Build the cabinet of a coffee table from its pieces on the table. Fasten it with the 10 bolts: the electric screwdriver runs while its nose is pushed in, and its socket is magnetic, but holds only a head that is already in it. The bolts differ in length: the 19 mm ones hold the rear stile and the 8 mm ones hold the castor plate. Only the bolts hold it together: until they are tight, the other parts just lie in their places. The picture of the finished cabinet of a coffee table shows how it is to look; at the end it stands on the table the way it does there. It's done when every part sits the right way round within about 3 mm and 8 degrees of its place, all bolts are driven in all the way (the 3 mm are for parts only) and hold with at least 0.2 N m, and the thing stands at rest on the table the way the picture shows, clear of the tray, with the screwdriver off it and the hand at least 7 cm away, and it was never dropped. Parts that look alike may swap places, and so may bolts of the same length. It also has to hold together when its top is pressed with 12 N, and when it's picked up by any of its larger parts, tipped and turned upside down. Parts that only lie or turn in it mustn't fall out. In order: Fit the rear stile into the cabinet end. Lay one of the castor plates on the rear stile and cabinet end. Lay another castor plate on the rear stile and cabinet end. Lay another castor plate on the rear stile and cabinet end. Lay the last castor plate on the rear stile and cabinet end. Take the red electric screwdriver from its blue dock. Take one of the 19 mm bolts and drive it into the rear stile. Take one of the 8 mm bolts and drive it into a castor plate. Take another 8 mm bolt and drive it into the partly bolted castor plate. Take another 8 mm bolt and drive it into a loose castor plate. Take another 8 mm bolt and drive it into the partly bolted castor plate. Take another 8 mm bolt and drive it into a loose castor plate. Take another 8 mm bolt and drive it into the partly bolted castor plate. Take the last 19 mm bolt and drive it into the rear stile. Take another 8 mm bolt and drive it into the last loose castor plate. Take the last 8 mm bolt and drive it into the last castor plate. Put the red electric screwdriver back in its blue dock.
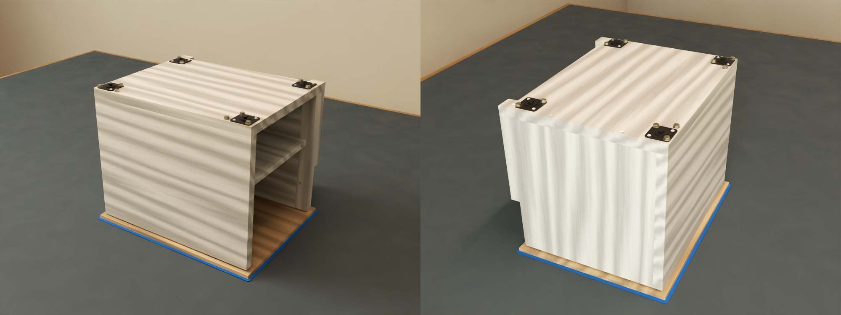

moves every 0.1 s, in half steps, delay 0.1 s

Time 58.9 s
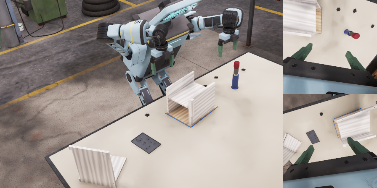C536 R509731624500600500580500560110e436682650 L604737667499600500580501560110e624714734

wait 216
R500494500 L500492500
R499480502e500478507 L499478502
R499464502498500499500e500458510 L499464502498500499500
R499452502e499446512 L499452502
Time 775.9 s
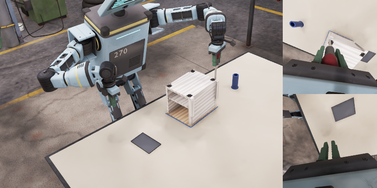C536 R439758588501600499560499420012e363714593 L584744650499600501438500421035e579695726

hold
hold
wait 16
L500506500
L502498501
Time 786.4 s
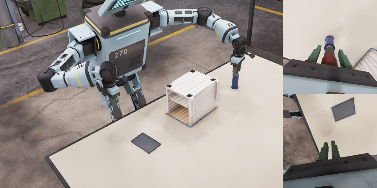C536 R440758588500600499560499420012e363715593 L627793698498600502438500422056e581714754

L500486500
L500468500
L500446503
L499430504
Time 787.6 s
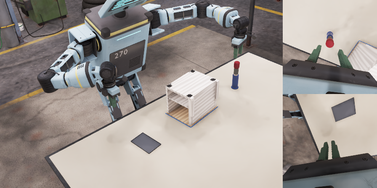C536 R440758588501600499560499420012e363715593 L627760698499600501438500422056e581703759

hold
hold
hold
hold
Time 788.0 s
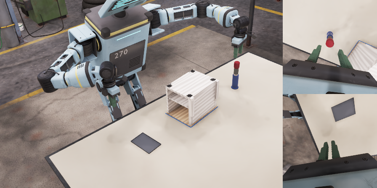C536 R440758588501600499560499420012e363715593 L627760698498600501438500422056e581703759

hold
hold
hold
hold
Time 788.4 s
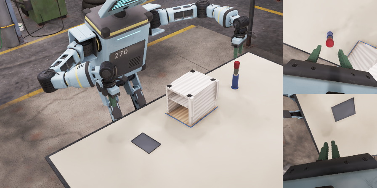C536 R440758588501600499560499420012e363715593 L627760698498600501438500422056e581703759

hold
hold
hold
hold
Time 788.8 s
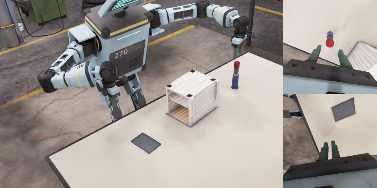C536 R440758588501600499560499420012e363715593 L627760698498600501438500422056e581703759

done
